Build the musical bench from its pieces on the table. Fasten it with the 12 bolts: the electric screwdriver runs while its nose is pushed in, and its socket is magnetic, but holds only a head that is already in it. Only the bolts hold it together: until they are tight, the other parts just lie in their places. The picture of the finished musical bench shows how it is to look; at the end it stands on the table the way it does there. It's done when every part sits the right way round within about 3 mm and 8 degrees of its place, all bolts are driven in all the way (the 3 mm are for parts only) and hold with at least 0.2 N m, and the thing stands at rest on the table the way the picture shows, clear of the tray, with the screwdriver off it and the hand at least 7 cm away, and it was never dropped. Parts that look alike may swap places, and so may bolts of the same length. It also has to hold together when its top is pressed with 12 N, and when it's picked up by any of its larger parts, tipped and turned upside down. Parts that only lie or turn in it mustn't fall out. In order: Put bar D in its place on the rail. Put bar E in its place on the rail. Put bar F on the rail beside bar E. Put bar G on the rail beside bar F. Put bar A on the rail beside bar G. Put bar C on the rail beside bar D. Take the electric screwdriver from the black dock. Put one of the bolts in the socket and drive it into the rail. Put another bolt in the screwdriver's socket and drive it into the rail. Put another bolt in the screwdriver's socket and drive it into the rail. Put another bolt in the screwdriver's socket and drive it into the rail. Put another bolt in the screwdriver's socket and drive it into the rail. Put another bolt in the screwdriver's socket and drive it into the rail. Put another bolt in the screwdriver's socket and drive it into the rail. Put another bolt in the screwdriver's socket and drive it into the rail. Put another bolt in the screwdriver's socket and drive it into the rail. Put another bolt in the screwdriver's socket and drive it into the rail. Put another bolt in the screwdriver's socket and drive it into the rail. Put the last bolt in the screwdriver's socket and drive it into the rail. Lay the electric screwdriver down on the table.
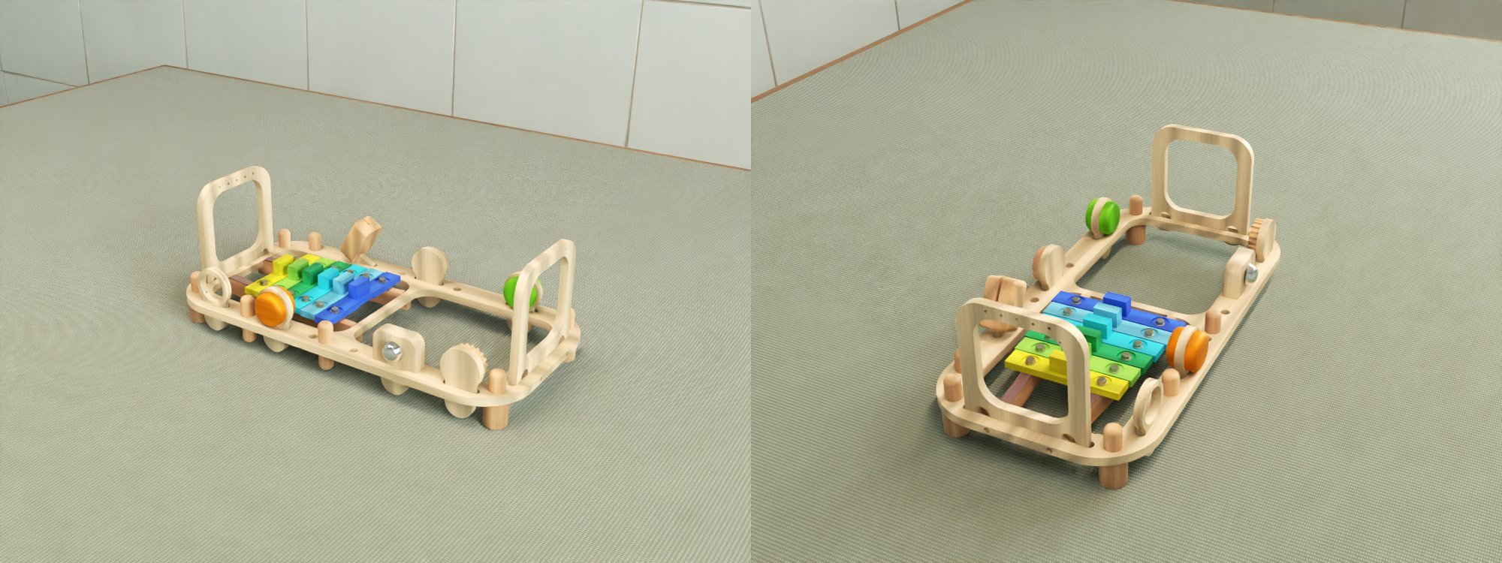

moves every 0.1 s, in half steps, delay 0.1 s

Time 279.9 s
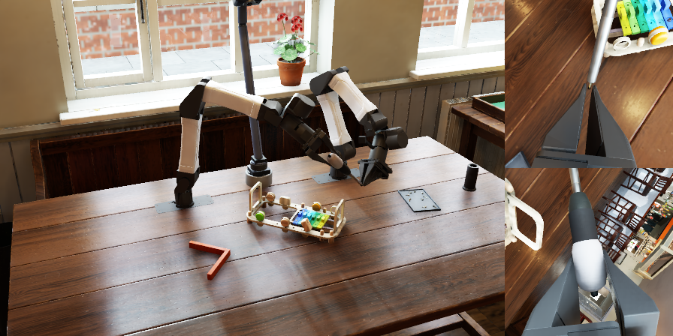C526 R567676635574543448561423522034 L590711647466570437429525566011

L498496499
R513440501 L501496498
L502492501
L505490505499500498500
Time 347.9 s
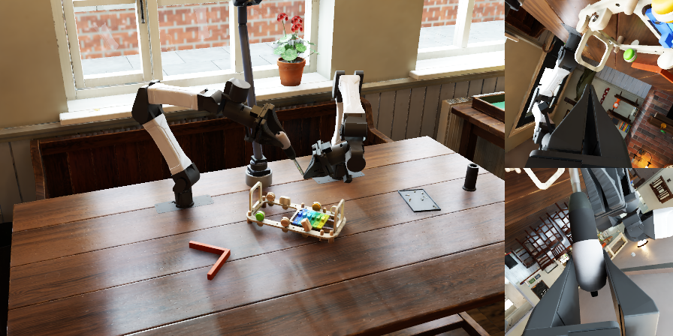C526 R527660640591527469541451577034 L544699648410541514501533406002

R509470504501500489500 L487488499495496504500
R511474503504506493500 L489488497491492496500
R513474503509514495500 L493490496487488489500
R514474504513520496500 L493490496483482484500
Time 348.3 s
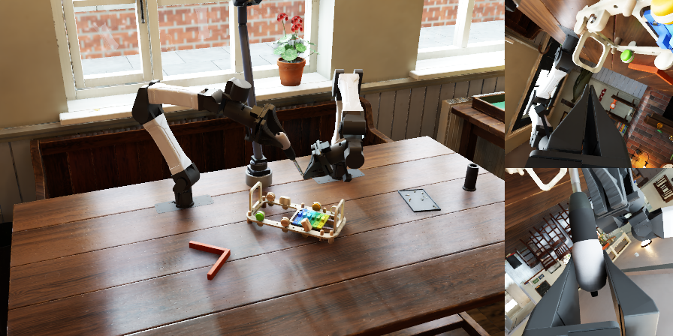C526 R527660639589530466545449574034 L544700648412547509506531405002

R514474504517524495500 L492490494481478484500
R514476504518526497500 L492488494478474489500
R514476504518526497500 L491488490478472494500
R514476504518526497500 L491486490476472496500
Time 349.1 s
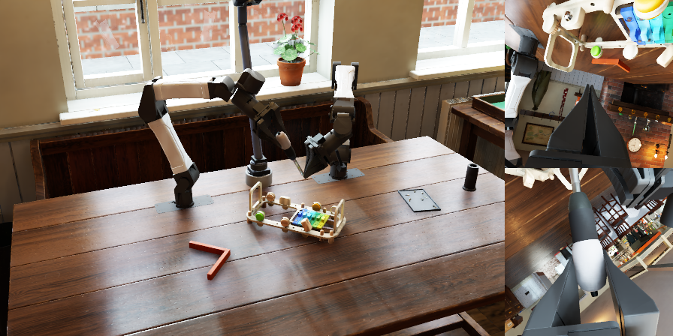C526 R527661639569547445571444542034 L545702647426561472542509410002

R514482504515522496500 L492478486476478496500
R512484505 L492474486481488499500
R511482503 L493476490486496502500
R513474501501502489500 L494484493490500503500
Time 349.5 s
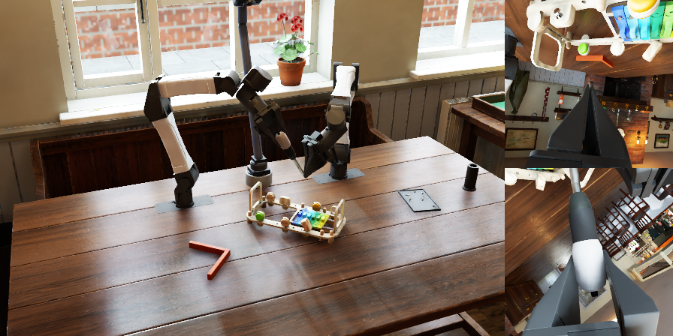C526 R527661639562551441576443531034 L545703647432562461552502415002

R512470499501502487500 L496492495494502502500
R513466496498504486500 L503502495496500501500
R513464496498504484500 L506506498
L504508501499500502500
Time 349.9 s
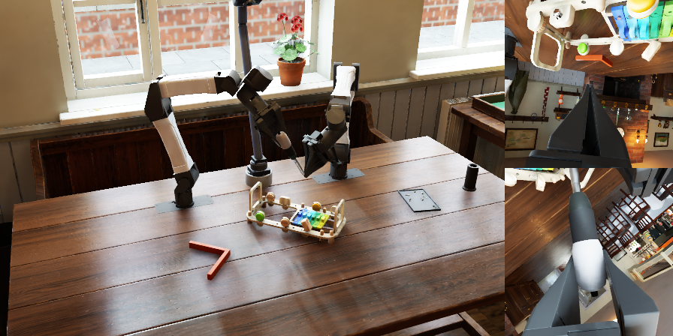C526 R527661639562551441576443531034 L546703647432562459552501415002

L503508503
hold
hold
hold
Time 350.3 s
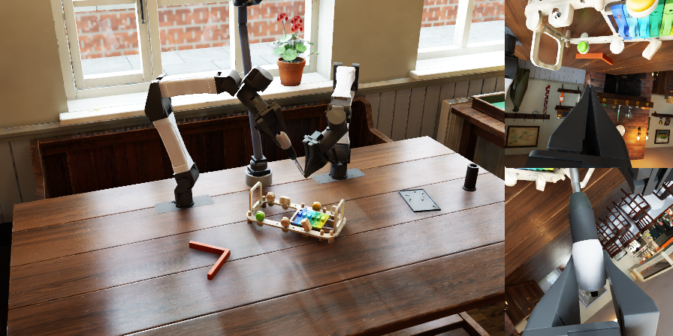C526 R527661639562551441576443531034 L546703647432560459552501415002

hold
hold
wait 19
L504502501502500499515
R514464498 L503494497498500501508
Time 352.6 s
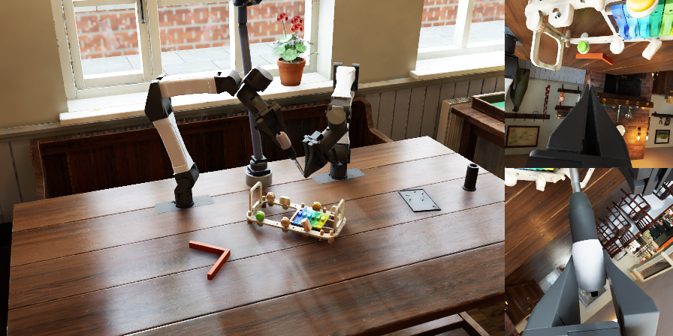C526 R527661639562551441576443531034 L546703647432560459552501415002

R514466498 L501490496496500501500
L498490494
L503490495
L506490498498500501500
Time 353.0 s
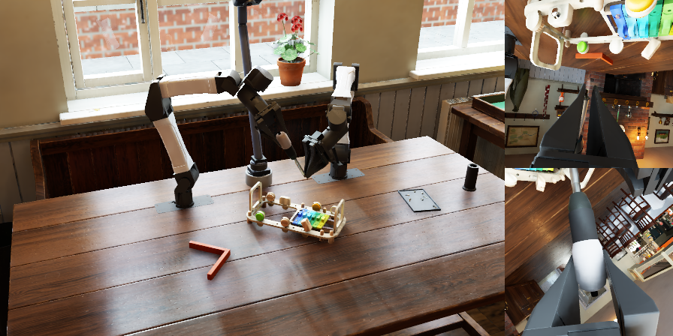C526 R527661639562551441576443531034 L546702647432560459552501415010

L510492506500500500500
L520494513502500501500
R513462494 L533492516507494502500
R510456491498502484500 L545490512511484503500
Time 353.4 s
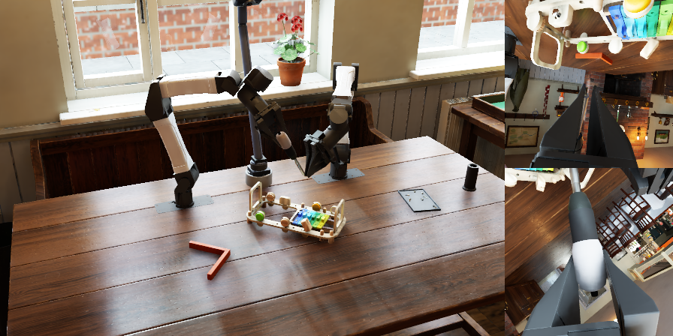C526 R527661639562551441577443531034 L548702648432561459552502415010

R513452488495496489500 L555494505518470505500
R521450480490488494500 L562504497529458507500
R538456471487478504500 L567510494538446508500
R554466462481468514500 L566516490540440510500
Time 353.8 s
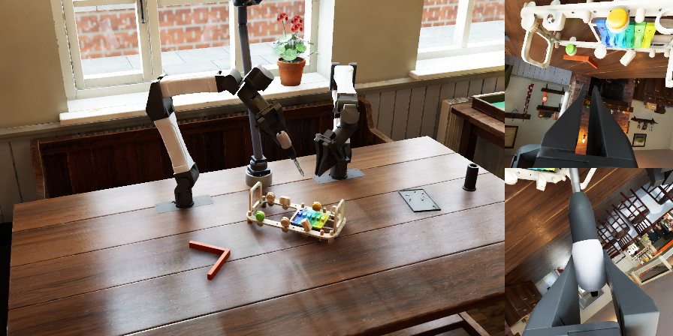C526 R528660637562553443577448536034 L558702649439565455568513428010

R567480457477456521500 L566518490541436512500
R575494448473450524500 L564518493541434513500
R579504441472444525500 L565516494541432513500
R581512434472442525500 L565512496539432512500
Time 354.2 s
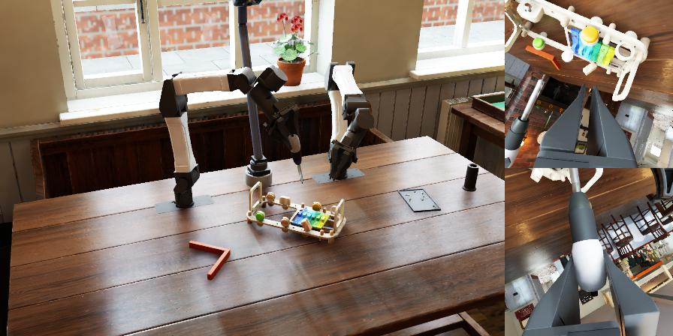C526 R537663631565561454573468561034 L569705647453573450587533464010

R574518432472444518500 L565512496537432513500
R566522432473448514500 L567512496535430513500
R553526444477458506500 L567514496533430516500
R541526460484472500500 L568512498533430516500
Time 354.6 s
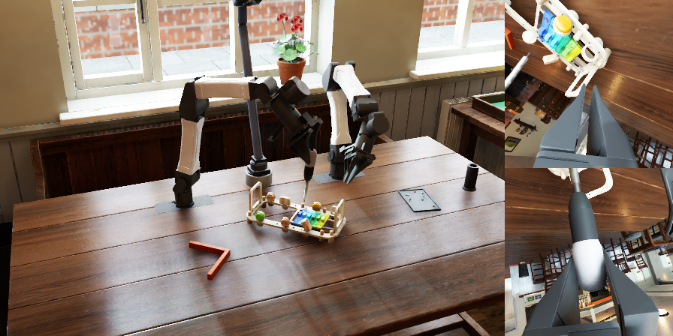C526 R548672620567567468551489585034 L580707646467581451590543510010

R531516479488484495500 L569510502531430516500
R526502495 L569510504531430514500
R518492499 L570510505529428515500
R517488501494500487500 L570510505529428515500
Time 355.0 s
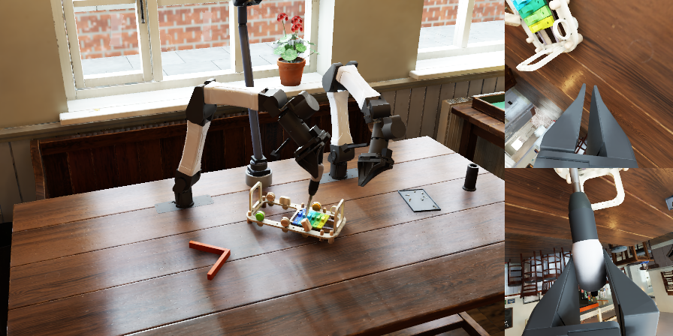C526 R551679618567569472543494590034 L590709647478586455575545549010

R517480501 L572510507527426515500
R515472500 L574512511527426513500
L575512515527426513500
L574512519525426514500
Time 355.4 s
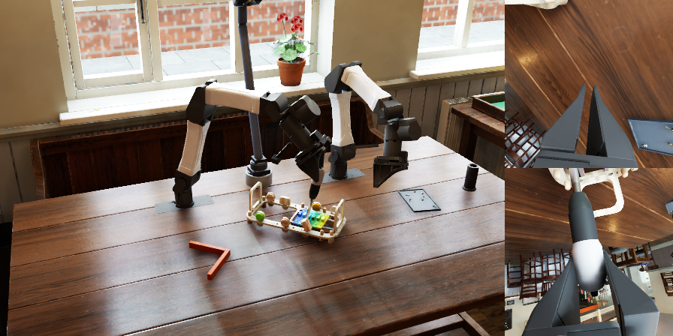C526 R552682619567569472543494590034 L604711648490592463537538585010

L574512521525426514500
L575514523524426512500
L573516525524426512500
L575518531522426511500
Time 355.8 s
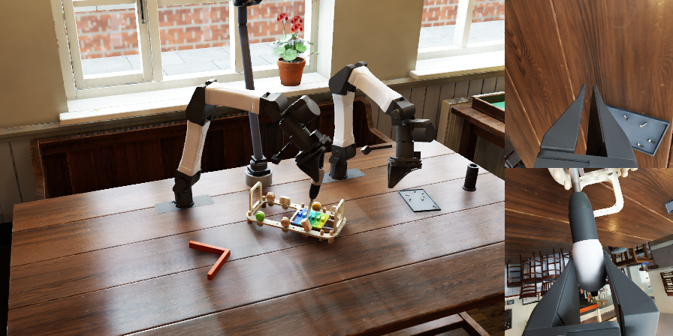C526 R552682619567569473543494590034 L616713652496597474493525596010

L561516527519440509500
L540510518512462505500
hold
hold
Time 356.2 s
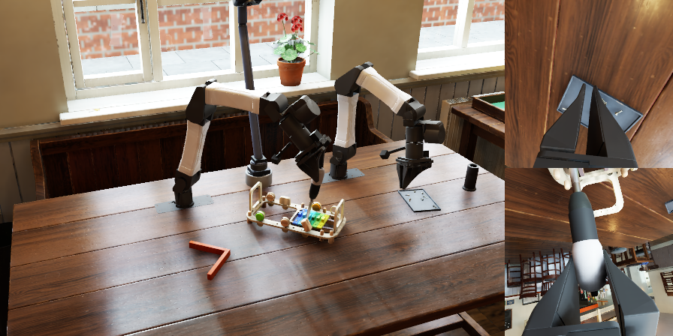C526 R552682619567569473543494590034 L625716656498598483462515591010

L504500501
L507500502
L525506514507478502500
L545514529514454506500
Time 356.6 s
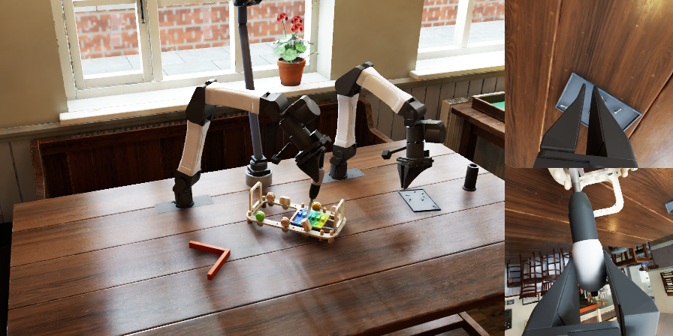C526 R552682619567569473543494590034 L626716656498598483460515591010

L564518542519436509500
L572520551521428509500
L570518557521426509500
L566518565523426508500
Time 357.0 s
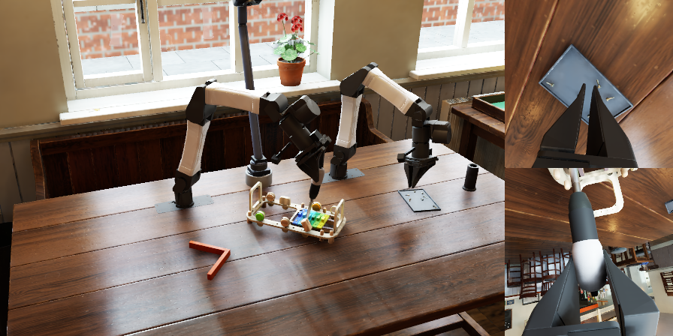C526 R552682619567569473543494590034 L636719663497600493430503571010

L558522567523428508500
L552526567521434507500
L541532557516446506500
L533536545513460503500
